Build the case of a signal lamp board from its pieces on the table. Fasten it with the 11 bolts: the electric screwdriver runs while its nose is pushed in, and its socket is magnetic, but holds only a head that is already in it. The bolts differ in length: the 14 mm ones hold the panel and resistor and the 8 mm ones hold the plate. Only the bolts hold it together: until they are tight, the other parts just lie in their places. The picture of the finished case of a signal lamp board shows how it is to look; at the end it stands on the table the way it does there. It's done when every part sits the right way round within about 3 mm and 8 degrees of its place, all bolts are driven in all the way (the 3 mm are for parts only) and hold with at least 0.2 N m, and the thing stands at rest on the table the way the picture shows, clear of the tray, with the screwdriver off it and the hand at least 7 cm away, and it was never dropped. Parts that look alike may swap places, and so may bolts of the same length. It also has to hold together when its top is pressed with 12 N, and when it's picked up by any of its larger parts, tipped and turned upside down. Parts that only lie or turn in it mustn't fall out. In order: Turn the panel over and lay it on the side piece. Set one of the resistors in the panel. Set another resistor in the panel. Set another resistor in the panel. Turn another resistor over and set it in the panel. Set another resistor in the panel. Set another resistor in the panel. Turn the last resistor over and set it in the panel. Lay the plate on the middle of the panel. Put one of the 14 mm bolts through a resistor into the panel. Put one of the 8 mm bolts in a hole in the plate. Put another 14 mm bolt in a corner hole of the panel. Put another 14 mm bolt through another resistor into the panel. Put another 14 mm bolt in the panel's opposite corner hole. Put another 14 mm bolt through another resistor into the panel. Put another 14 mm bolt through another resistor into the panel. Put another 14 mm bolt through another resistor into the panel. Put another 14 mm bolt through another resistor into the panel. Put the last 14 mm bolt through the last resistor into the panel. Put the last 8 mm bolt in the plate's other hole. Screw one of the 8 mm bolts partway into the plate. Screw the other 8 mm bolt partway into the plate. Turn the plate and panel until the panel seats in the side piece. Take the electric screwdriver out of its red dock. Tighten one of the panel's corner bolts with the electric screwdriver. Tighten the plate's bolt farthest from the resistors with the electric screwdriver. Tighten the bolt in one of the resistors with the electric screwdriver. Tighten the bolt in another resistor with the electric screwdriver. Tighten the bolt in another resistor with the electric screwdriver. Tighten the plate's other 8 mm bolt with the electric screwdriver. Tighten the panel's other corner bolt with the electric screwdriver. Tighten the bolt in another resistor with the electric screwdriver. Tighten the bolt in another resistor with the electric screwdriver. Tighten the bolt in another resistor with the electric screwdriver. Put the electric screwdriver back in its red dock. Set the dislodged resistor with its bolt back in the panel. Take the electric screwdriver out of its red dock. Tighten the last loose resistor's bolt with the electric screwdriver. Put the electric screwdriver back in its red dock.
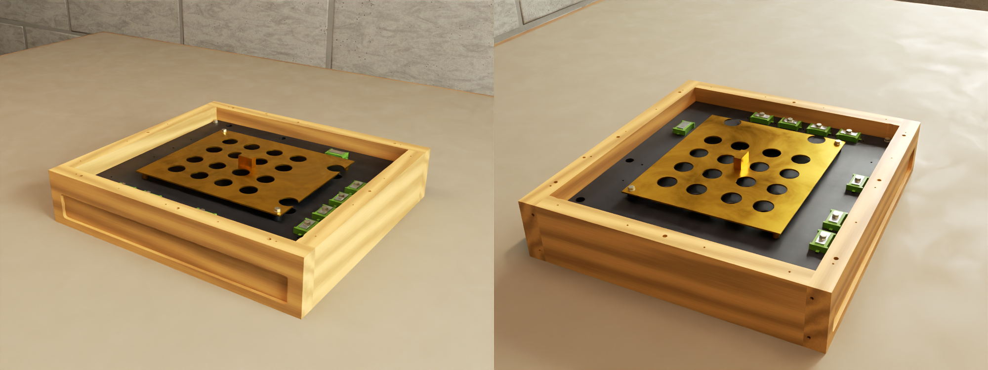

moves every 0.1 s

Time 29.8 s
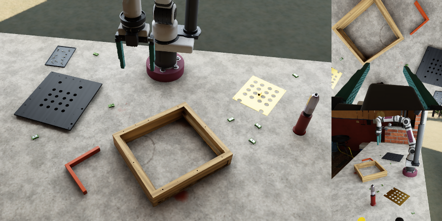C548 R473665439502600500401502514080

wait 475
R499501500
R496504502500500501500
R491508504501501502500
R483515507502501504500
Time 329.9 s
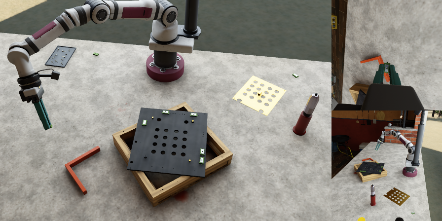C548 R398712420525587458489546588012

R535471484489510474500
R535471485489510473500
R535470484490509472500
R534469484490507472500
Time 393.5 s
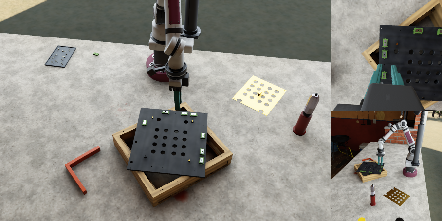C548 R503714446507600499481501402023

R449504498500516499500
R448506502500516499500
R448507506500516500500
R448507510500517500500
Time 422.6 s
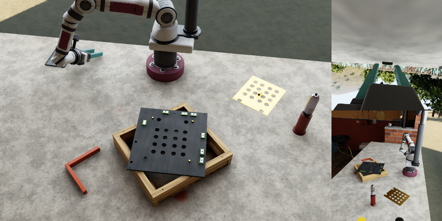C548 R413741560542545578412500547038

hold
R500497500
R500493501
R500490501
R501488500
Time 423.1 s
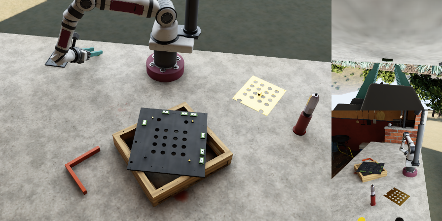C548 R413740560542546578412500547038

R501491500
hold
R500499500
hold
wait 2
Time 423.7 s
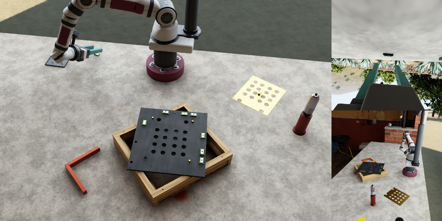C548 R413737560542545578412500547038

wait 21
R500494500499501501500
R500487501498503503503
R500489500495507507500
R501497499491512513497
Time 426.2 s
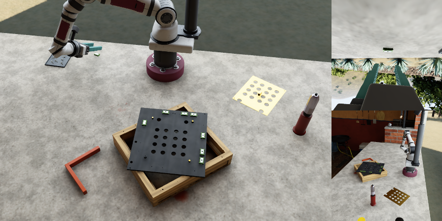C548 R413733560543551574414497552041

R501503498489516517500
R501504498489518518492
R501503498489519518500
R501503497490520518500
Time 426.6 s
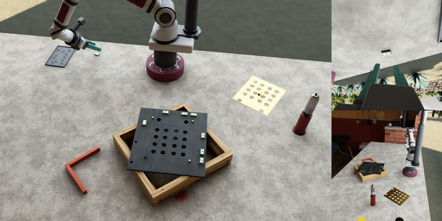C548 R413734559543573553432487573033

R500503497490521517500
R499502498491521517497
R499502498492522517500
R499502498492523516500
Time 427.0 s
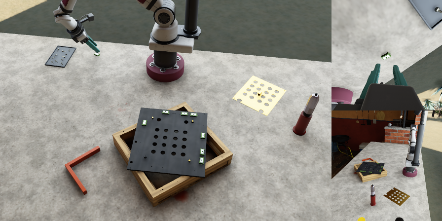C548 R413735558537587533458484589030

R499501499493524516500
R499501499494525515497
R498501499494525514507
R498501500495525514500
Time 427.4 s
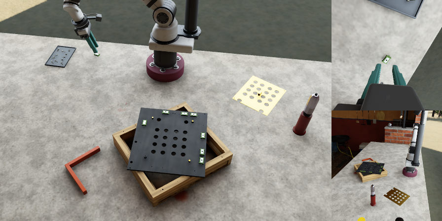C548 R412736558522597510501489599027

R498500500496525514500
R498500500496525513497
R498503501497522511500
R498507501498518508507
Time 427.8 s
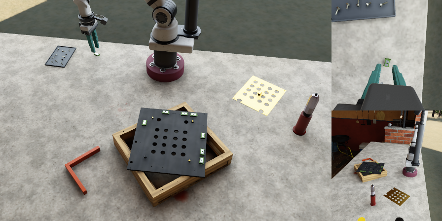C548 R411737558505600500538498593024

R499509501499511505500
R500511500
R501508500
hold
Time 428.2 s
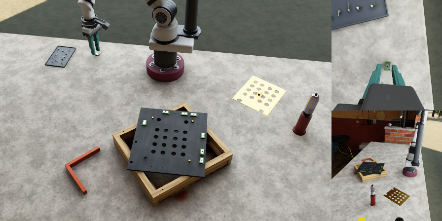C548 R411741558500600499547501588024

hold
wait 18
R500501500
R501503500
R501504500499500500503
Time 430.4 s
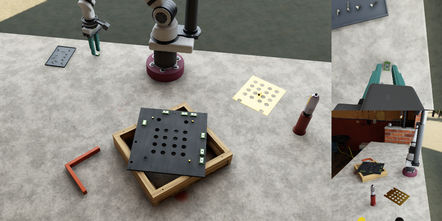C548 R411741558500600499547501588024

R502505500
R501505500
R501504500500500500495
R500503500
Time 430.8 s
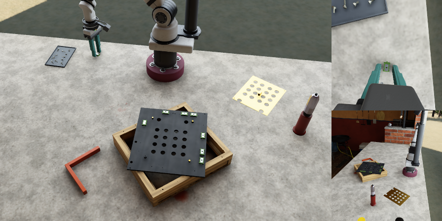C548 R412743558500600498547501588027

R500503499
R500503499
R500503500
R500503500
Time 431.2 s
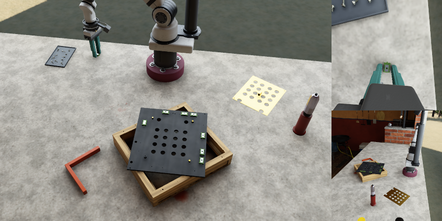C548 R412744558500600498547501588022

R500500500
hold
hold
hold
hold
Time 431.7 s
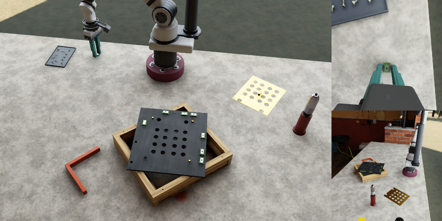C548 R412744558500600498547501588022

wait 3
R500499500
R500498500500500500478
hold
hold
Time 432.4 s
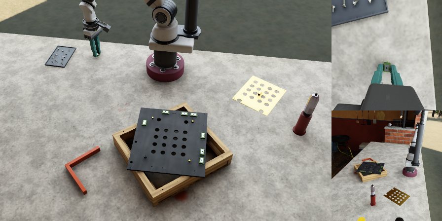C548 R412744558500600498547501588012

hold
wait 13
R500499500
R500493499
R499486499
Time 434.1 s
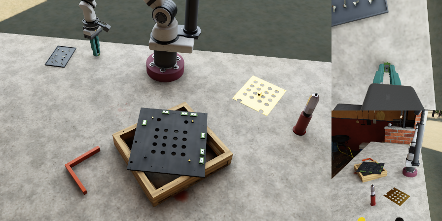C548 R412743558500600498547501588012

R498479495500497500500
R497475488500493500500
R494480475500485500500
R491488462500477499500
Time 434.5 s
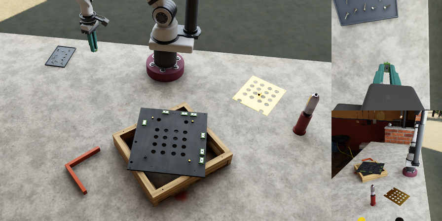C548 R411734554500600499540501592012

R492493453500472499500
R495495450499470500500
R497494449498470500500
R499493448498470500500
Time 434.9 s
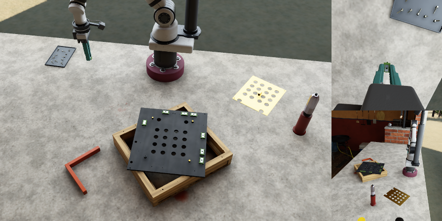C548 R409731535501600500500500600012

R503494449499470500500
R507496450499470500500
R510496450498470499500
R513496450498470499500
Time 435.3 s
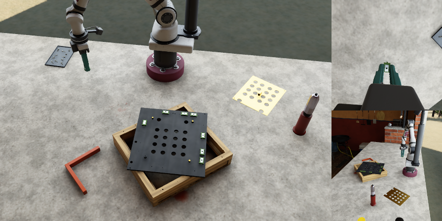C548 R411729514501600501458499591012

R515496452499470499500
R518496453499470499500
R520495455498470500500
R523493458498470500500
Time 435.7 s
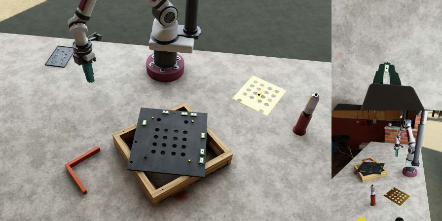C548 R419726491501600501420500559012

R526493459499470499500
R529495460499470499500
R532496461499470499500
R535496463499470499500
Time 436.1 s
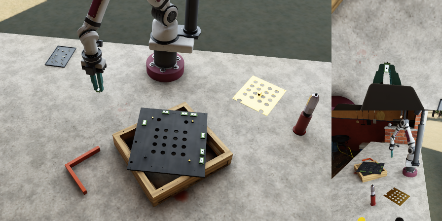C548 R431724475500600501402500519012

R537495466499470499500
R539494468499470498500
R540493471500470498500
R542493472500470499500
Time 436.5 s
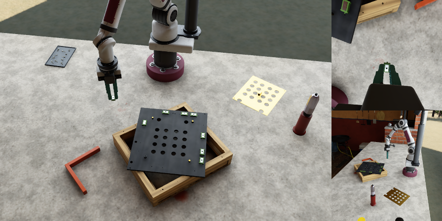C548 R447721462500600502403500476012

R544494475499470499500
R545495478499470498500
R547496481500470498500
R548496484500470499500
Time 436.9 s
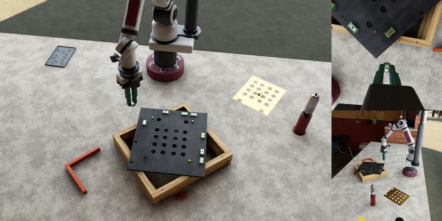C548 R466719453499600502423500437012

R549495488499470499500
R550495491500470498500
R549495494500470498500
R549495495500471498500
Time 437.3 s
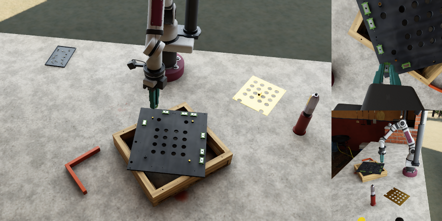C548 R484717449498600501452500412012

R546497498500473499500
R540501500500477499500
R525509500500486498500
R510517500500494498500
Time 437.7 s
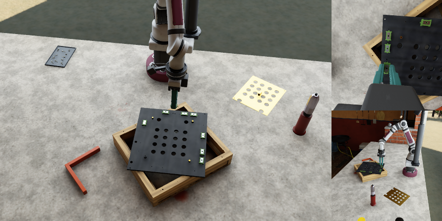C548 R502716449498600501486500401012

R502518500
R500513500
R500507500
hold
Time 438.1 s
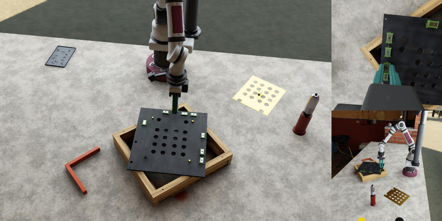C548 R503723449499600501489500401012

hold
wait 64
R500501500
R500502500
R500504500
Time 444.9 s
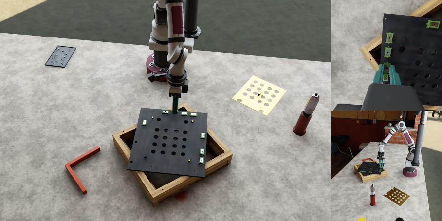C548 R503724449499600501489500401012

R501505500
R501505500
R500504500
R500504500
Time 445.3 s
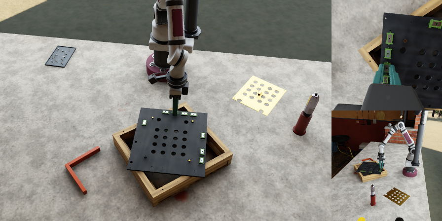C548 R503726449499600501489500401012

R500504500
R500503500
R500503500
R500504500
R500500500
hold
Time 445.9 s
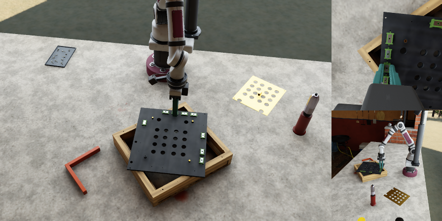C548 R503726449499600500489500401012

hold
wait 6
R500499501500500500514
R500499501500500500508
hold
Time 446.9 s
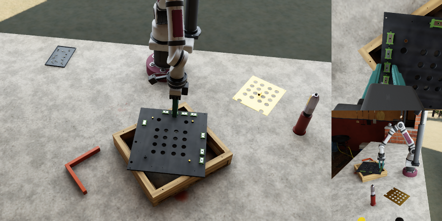C548 R503726449499600500489500401025

hold
hold
R500497499
R500494499
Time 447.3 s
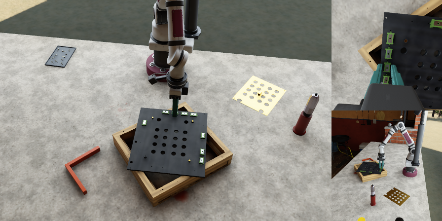C548 R503726449499600501489500401020

R500493499
R500493500
R500495500
hold
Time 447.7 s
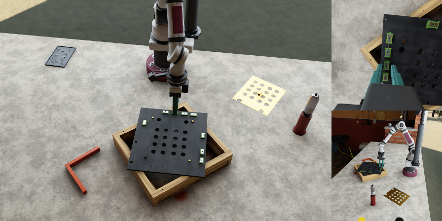C548 R503723449499600500489500401020

hold
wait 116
R500497500
R500490500
R503483500500499500500
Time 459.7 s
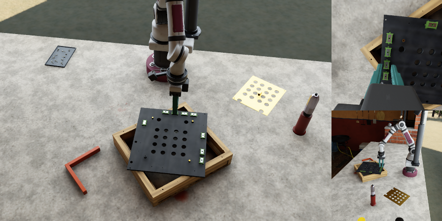C548 R503722449499600501489500401020

R508478500501498500500
R518483501501494500500
R532495503502489500500
R542504504502486500500
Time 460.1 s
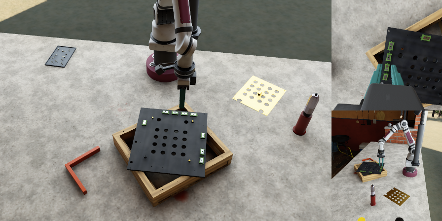C548 R511715449498600502498502400020

R547508505501486500500
R549509508501485499500
R549508510501484499500
R549508513501484499500
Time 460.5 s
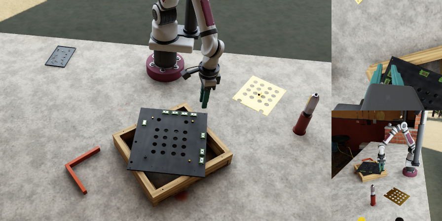C548 R528718452497600503517503402020

R549509516501485499500
R548509518501485499500
R548509521501485498500
R548509523501485498504
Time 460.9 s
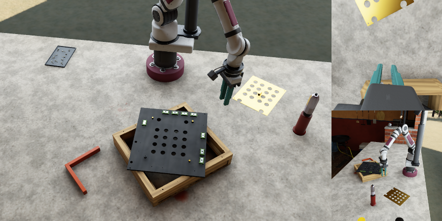C548 R551722460495600503541505409020

R548509524500485498500
R549509527500485498500
R548510530500485498500
R547510532500485497505
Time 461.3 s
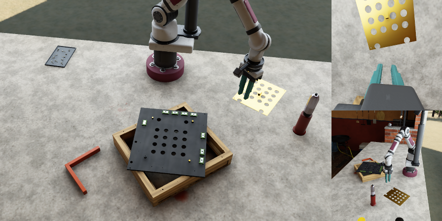C548 R571725472495600502560504420020

R545510534500486497505
R542510535500486497497
R538511536501487497500
R528513529501490498500
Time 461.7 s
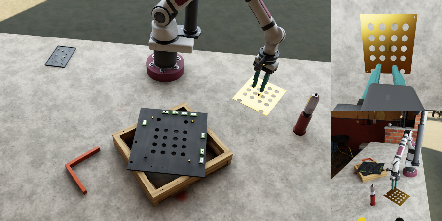C548 R588730487497600501575502434024

R517518518500494498500
R508519508
R502517503
R500512500
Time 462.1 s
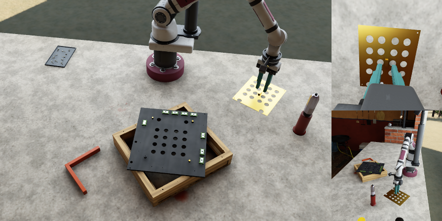C548 R593737492499600500579501438022

hold
hold
hold
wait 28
R500501500
